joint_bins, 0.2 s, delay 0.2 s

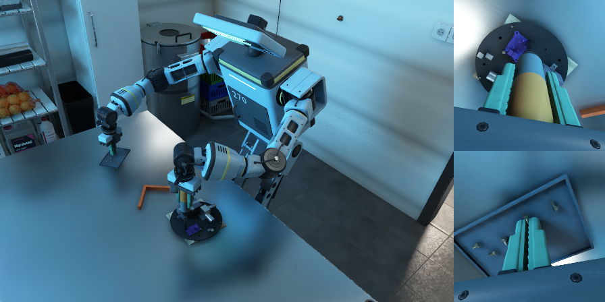R joints 87 35 -77 49 76 -76 -102, 610 -382 18, 0 0 -100, -91 -42 0, 2. L joints 87 26 -53 70 59 -105 -127, 607 235 171, 1 1 -100, 34 -94 -1, 34. Torso joints 447. Base. Camera 1127 1029 1113, -53 -60 -60, -77 64 5

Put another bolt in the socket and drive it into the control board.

130 134 130 143 140 125 170 7 136 129 126 129 134 123 131 0 128 128 128 128
